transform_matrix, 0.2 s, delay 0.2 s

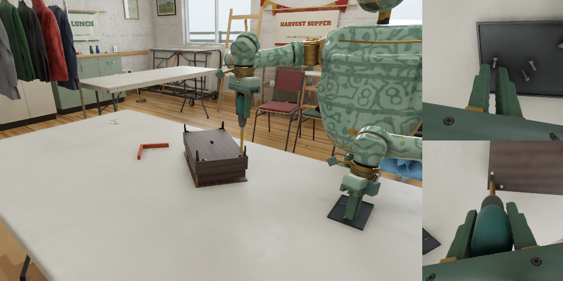R 513 -275 258, 0 0 -100, -32 -95 0, 34. L 511 101 29, 15 -4 -99, -96 23 -15, 9. Base. Camera 1269 240 515, -70 -61 -36, -65 76 -1
right matrix: 0.948 -0.320 0.003 0.513 -0.320 -0.948 -0.003 -0.275 0.003 0.002 -1.000 0.258; gripper: 0.034
left matrix: -0.232 -0.961 0.147 0.511 -0.973 0.230 -0.035 0.101 0.000 -0.151 -0.989 0.029; gripper: 0.009
base: 0.000 0.000 0.000

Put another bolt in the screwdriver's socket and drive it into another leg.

right matrix: 0.948 -0.319 0.004 0.513 -0.319 -0.948 -0.004 -0.273 0.005 0.003 -1.000 0.257; gripper: 0.000
left gripper: 0.010
